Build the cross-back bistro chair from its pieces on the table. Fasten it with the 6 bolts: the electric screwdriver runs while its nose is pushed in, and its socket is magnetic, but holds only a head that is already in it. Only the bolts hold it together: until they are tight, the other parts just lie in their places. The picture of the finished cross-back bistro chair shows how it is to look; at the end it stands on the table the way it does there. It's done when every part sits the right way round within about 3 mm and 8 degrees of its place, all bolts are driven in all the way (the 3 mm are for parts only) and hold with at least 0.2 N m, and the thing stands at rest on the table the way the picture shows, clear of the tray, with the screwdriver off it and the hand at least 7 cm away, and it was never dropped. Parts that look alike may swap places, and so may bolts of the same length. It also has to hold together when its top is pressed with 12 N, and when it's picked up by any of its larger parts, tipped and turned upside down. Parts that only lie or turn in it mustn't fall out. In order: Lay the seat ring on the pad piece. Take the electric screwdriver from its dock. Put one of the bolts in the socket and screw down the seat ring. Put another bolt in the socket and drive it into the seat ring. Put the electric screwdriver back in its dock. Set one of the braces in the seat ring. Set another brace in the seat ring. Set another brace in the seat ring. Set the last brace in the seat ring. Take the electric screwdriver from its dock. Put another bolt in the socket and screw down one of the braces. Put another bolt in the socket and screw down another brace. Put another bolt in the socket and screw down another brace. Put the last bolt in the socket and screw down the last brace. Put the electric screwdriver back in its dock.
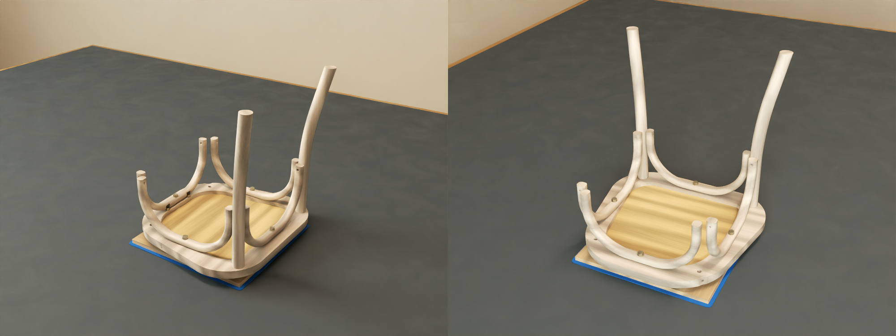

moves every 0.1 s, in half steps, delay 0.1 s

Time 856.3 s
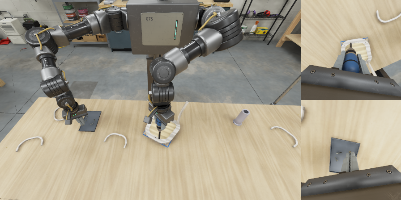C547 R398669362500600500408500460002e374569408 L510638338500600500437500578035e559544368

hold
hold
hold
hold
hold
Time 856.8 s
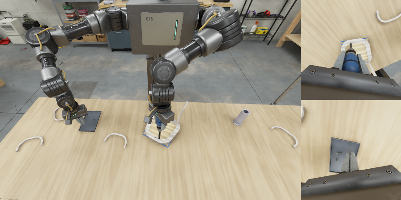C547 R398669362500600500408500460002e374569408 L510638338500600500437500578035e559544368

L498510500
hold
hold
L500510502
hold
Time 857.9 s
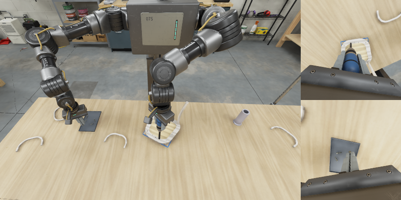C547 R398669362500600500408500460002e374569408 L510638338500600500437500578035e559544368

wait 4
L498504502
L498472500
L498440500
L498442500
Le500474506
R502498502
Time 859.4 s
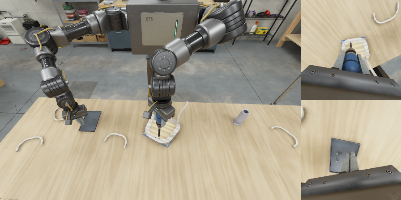C547 R398669362500600500408500460002e374568408 L509630338499600501438499578035e559538369

hold
hold
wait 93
R506496500498500498500 L498492506
R516492500496498494500 L494484516500504500500
R540486499492492484500 L487466536498510500500
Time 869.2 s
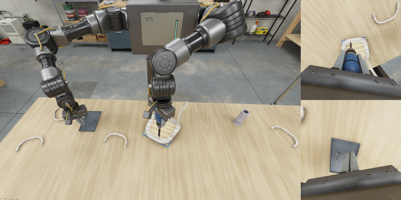C547 R399669361501600500408501460002e374568408 L509629339499600501438499578035e559537370

R568480499487484470500 L479448558498516500500
R598478502479478458500e473502541 L473432573500520500500
R616478504473476451500 L472426577500520500500
R628478504467474447500 L472426577500522500500
R630478503465474445500 L473432575500522500500
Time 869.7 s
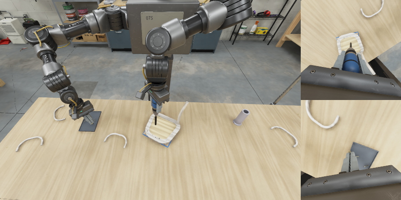C547 R419665361530595488418519445002e368570417 L504616353499600499449500586035e560524374

R630474499461476445500 L475444562502518498500
R632474499459478447500 L481458546502512498500
R632474501457480449500 L491476526502506500500
R636472501455482449500e510558502
R634468501455484449500
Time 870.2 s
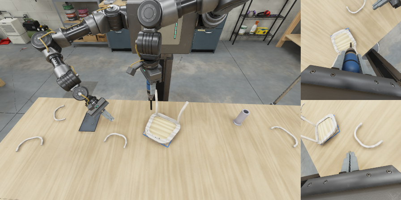C547 R451659362570566471442528423002e367582423 L499605365500600500460500591035e558518377

R632468503453486451500 L502500498500500500500
R624468504451490451500
R620470506449492451500
R614470504451494453500
R608470506455498457500
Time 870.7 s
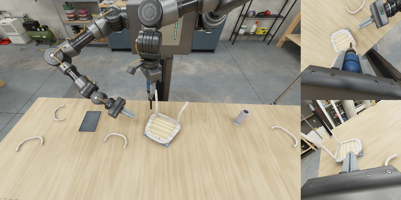C547 R481651362591519462460514410002e378603419 L499605365499600500460500592035e558518377

R588476506463500465500
R562484507472502475500e552560489
R536490505484502486500
hold
hold
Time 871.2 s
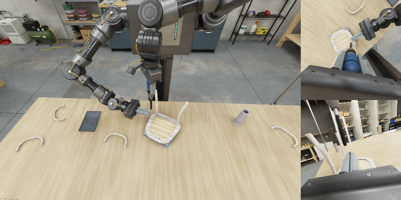C547 R498647363592489461461500408002e389617417 L499605365499600500460500592035e558518377

hold
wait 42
R504498502
R508492504
R510488506
R510486504
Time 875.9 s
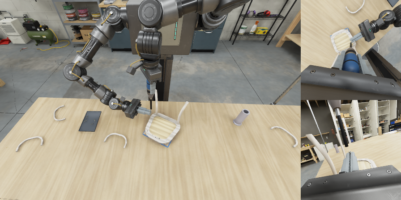C547 R499646364592489461461501408002e389617417 L499605365499600500460500592035e558518377

R508488502
R506486502
R504488502
R504490498
R506496498500498500500
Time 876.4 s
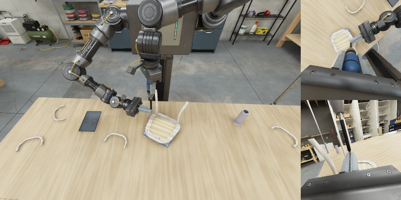C547 R500643364592489461461501408002e389616416 L499605365499600500460500592035e558518377

R506498498
R504498498502500506500
R502498500508500518500
R498498502511500528500
R496498504513500532500
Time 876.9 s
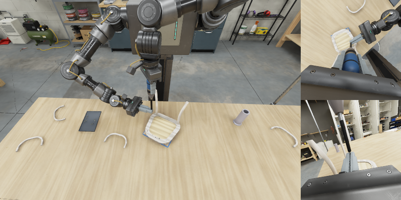C547 R501643364592500462462501408002e386611414 L499605365501600499460501591035e558518378

R496500504511500526500 L498498502502490502500
L498500502502472502500
R500500500502500504500 L500500502500450502500
L500502502500434502500e506510494
R500498500 L500500502500426502500e502496500
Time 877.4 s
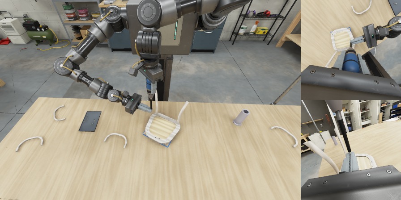C547 R500643364591513462461501408002e384606412 L499605365500600499435501576035e558519377

L500500502502424502500
L500498502502424502500e504502498
L500500502502422502500e500498502
L500498500502424502500
L498498500502428500500
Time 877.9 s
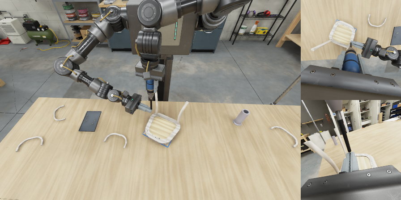C547 R500643364591513462461501408002e384606412 L499605365500600499404500528035e558519377

L498500500502452500500
R502498500 L500500500500488502500
L500500502500520502500
R502496502 L500500502500536502500e502490506
L500500502502540502500
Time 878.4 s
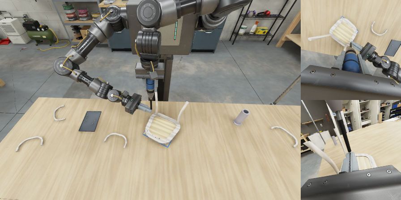C547 R500643364591513462461501408002e384606412 L499605365501600500401501513035e557519377

L500500502500538502500
L500500502500530502500
R502496498
hold
hold
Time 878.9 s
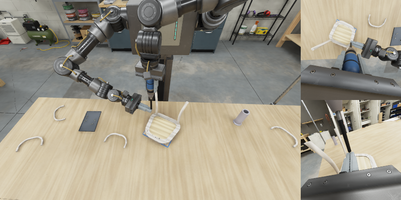C547 R500643364591514462461501408001e384606412 L499605365500600499406500533035e558518378

hold
hold
hold
hold
hold
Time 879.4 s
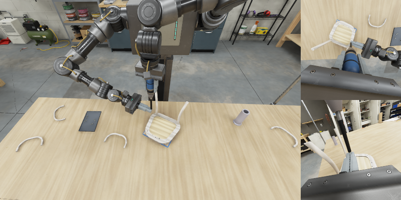C547 R500643364591513462461501408000e384606412 L499605365500600499405500533035e558518378

hold
hold
hold
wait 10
R500500500
R500502500
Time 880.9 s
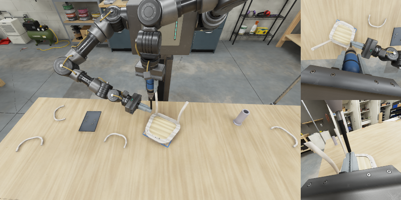C547 R500643364591513462461501408001e384606412 L499605365500600499405500533035e558518378

R500508500498500496500
R502510500496500492500
R502514496494500486500
R500514496492500480500
R500512494490500476500
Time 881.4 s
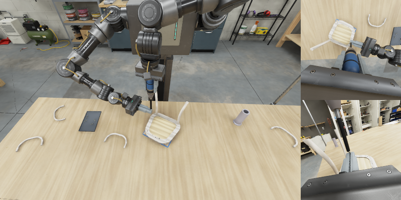C547 R500645364592504462462501408001e386611414 L499606365500600500405500533035e558518378

R500510494490500476500
R500506496492500482500
R500504498494500490500
hold
R500500500498502498500
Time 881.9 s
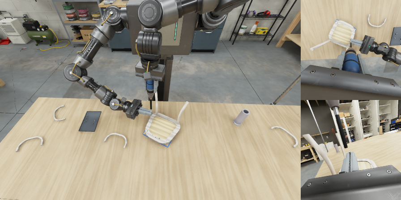C547 R500646363592489462462500408001e390618416 L499606365500600500405500533035e558518378

hold
hold
hold
R500500500 L500498500
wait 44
R502496502
R502492506
R502490508502498500500
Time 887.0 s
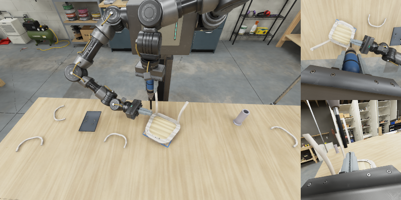C547 R500646363592489462461500408001e390618416 L499606365500600500405500533035e558518378

R502490510
R502490508
R502486504
R502486500
R504492498
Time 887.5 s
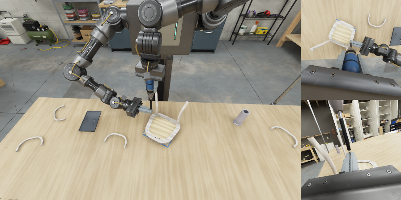C547 R501643364592489462462501407001e389616416 L499606365500600500405500533035e558518378

R504496498
hold
R502496500502500506500
R500498502508500518500
R498498504511500528500e476448482
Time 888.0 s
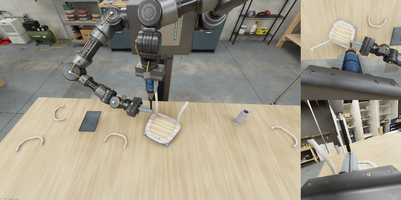C547 R501643364592492462462501408001e388614415 L499605365500600500405500533035e558518378

R496500504513500532500
R496500504509500526500 L502500500500490500500
R496500504506500514500 L502502500500472500500
L500502500500452498500
L498500500500436498500e496510498
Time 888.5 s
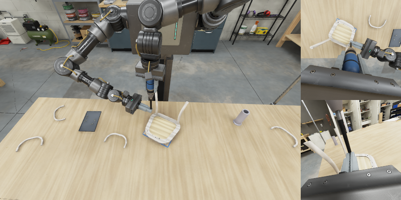C547 R500643365591514462461501408001e384605412 L499606365499600500403499525035e558518377

L498498500500426500500e496496504
L498498500500424500500
R500496500 L500498500500424500500
L502500502500422500500e502504498
L502500502500426500500e502494504
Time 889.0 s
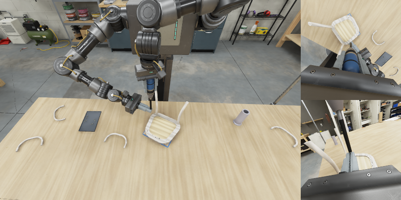C547 R500643365591514462462501408001e384605412 L499606364500600500408500460035e558520377

R500498498 L502500502500428500500
L500498502500452500500
L500500502500488500500
R500496500 L500500502500520500500
R500496502 L500500502500536500500
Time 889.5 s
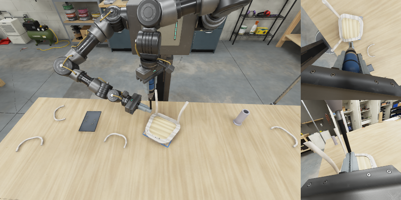C547 R500643364591514462462501408001e384605412 L499606365500600500429500430035e558520377

L500498500500540500500
L502500500500538500500e498488506
R500496502 L502502500500530500500
L502502500
hold
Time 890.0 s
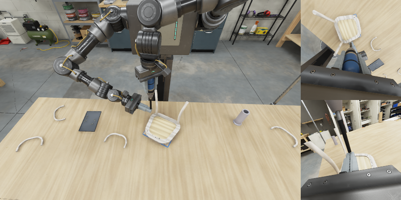C547 R500643365591514462461501408001e384605412 L499605365500600500412500453035e558518378

hold
hold
hold
hold
hold
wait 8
